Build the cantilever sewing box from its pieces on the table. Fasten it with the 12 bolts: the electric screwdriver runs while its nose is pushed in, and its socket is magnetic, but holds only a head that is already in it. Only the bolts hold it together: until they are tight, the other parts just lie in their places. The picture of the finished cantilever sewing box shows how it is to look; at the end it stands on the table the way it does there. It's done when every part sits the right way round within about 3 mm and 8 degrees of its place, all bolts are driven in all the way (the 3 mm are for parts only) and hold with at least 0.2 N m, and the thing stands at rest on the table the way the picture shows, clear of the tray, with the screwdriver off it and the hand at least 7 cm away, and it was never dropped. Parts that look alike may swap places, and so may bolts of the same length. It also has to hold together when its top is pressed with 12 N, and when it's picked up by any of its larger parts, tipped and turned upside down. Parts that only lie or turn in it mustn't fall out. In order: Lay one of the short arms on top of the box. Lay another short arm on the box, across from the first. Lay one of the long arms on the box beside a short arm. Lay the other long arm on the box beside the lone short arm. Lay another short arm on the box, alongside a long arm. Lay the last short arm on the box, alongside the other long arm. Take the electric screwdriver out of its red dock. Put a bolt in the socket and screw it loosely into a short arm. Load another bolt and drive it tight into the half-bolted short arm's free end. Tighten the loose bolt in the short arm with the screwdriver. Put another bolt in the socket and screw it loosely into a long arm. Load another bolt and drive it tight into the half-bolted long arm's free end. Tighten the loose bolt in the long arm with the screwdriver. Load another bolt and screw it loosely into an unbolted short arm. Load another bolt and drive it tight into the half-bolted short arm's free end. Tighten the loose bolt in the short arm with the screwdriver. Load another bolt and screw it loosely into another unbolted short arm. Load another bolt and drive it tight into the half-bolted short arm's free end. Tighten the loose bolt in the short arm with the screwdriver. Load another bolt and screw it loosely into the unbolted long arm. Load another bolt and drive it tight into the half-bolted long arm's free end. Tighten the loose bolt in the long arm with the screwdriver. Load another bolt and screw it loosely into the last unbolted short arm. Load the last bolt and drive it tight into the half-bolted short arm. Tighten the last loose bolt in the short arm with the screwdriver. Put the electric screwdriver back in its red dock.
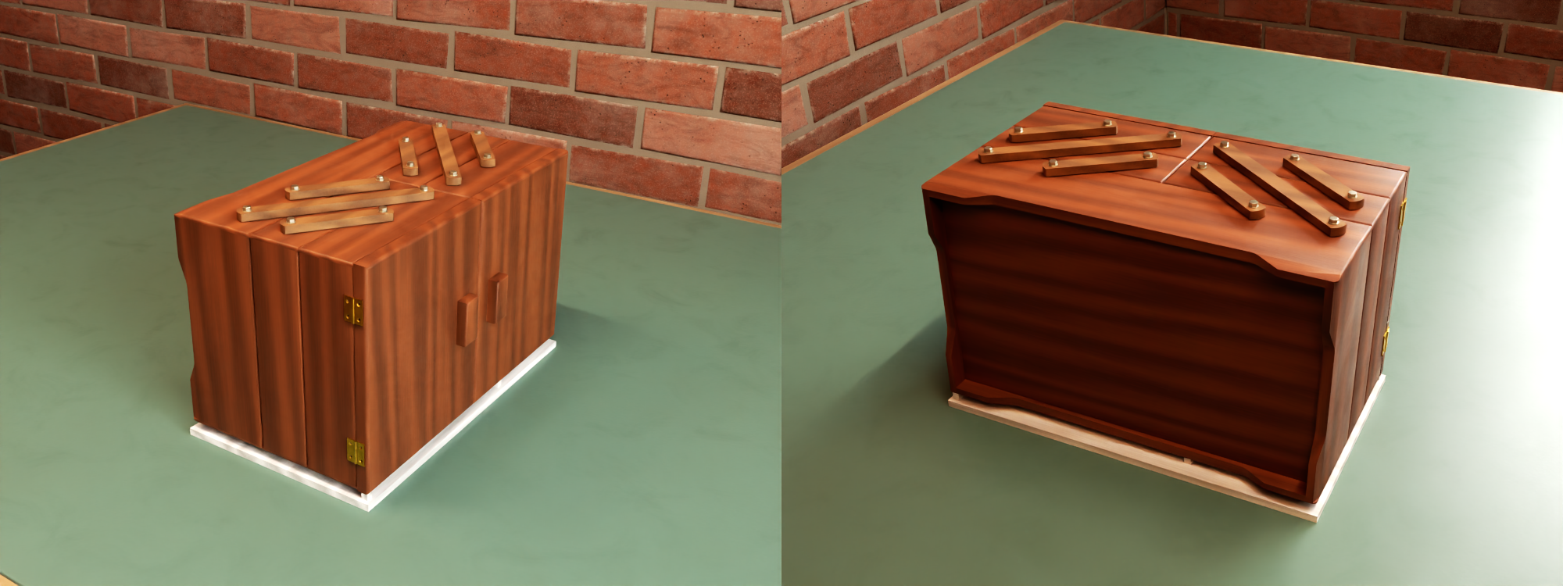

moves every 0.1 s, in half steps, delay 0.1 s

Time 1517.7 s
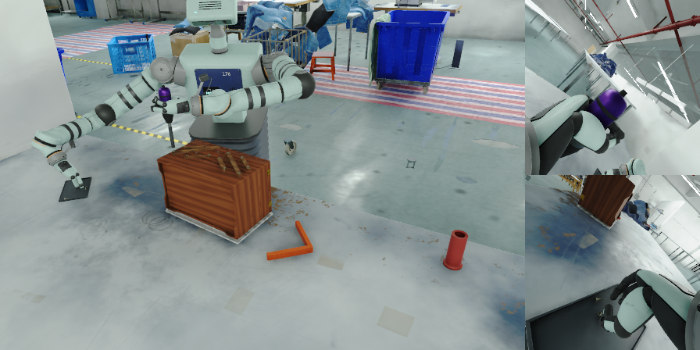C530 R323688563515598511562500421004t515527590i515551592m506537562e331645641 L412598537410494543543497590000t511462597i517473598m505463569e527601573

R494496508502536494500 Li504519484
R494496508502536494500
R494494508502536494500e500514528
R494494508502536494500 Li504518486
R494494508502536494500
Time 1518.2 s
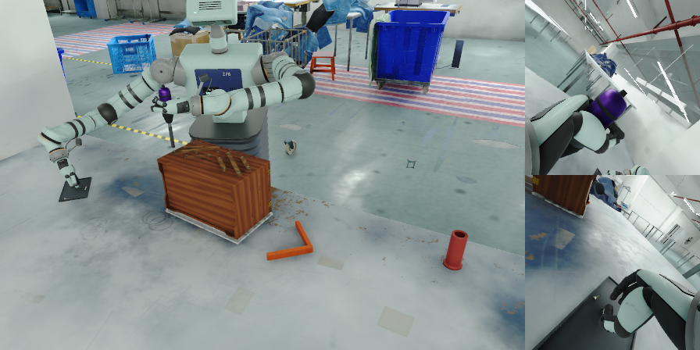C530 R322687564524597507531499405004t515527590i515551592m506537562e329648651 L412598537410494543543497590000t511462597i517473597m505463569e527601572

R495494510502534494500
R495494510500534494500 Li504519484
R494494508500536494500
R494496508502536494500
R494496508502536494500 Li504518486
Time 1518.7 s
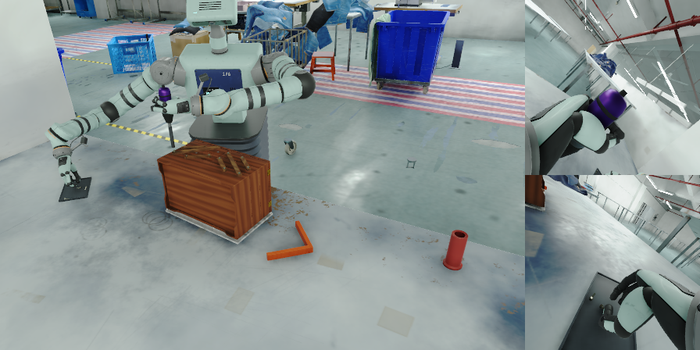C530 R320687566531595499497500400004t515527590i515551592m506537562e329649660 L412598537410494543543497590000t511462597i517474597m505463569e527601572

R494494508502536494500
R496494508502530494500
R498496508502524496500 Li504519484
R498496504500514498500
hold
